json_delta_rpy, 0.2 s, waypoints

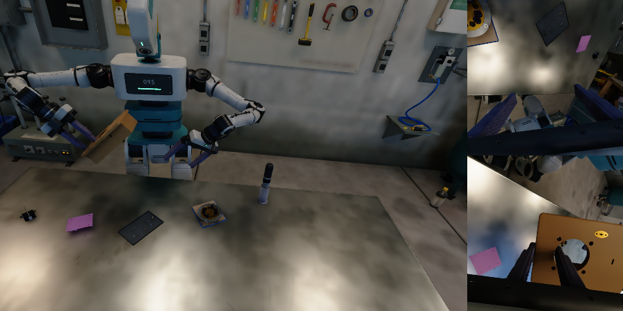R 394 -203 259, 9 69 -72, -7 72 69, 44. L 423 140 201, -14 -63 -76, 36 -75 56, 128. Base. Camera 1337 179 855, -81 17 -56, 14 99 9

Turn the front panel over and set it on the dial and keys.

{"right": {"position": {"x": 0.2, "y": 46.7, "z": -7.8}, "rotation": {"roll": 11.6, "pitch": 0.8, "yaw": -1.9}, "grip": 0.26}, "left": {"position": {"x": -2.8, "y": -12.9, "z": 16.4}, "rotation": {"roll": -8.0, "pitch": 10.5, "yaw": 7.3}}}
